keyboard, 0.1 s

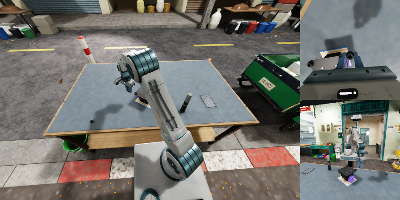R -172 599 577, 0 100 0, -82 0 58, 24. Base. Camera 756, 0 78 62, 100 0 0

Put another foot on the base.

> d14 r1 w16 e2 x24
